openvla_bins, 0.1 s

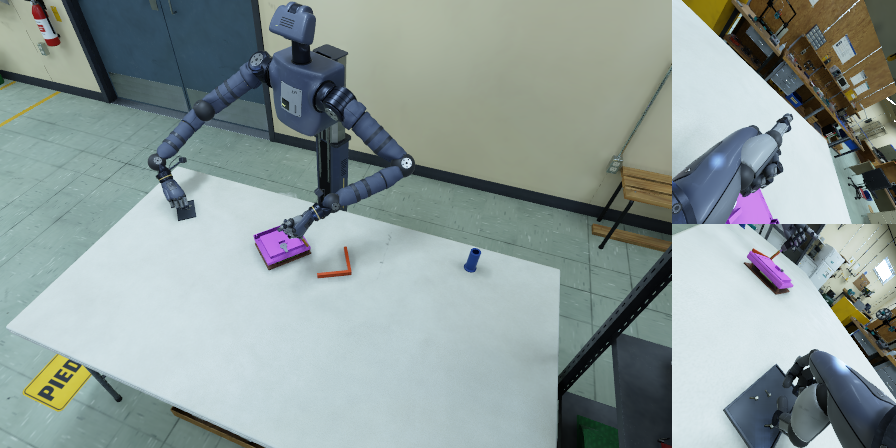R -668 -72 1834, 6 74 66, 63 49 -60, 4, tips 18 33 107, 18 61 108, 6 43 74, -10 40 66, -21 39 60. L -219 3 1522, -97 -2 23, 13 -87 48, 0, tips 65 -95 80, 22 -32 66, 5 -29 63, -11 -29 64, -28 -39 72. Base. Camera 2042, 0 -70 -71

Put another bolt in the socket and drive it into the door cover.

128 128 128 128 128 128 11 128 128 128 128 128 128 128 128 128 128 128 128 128 128 128 126 128 126 130 130 126 0 128 128 128 128 128 128 128 128 128 128 128 128 128 128 128 128 128 128
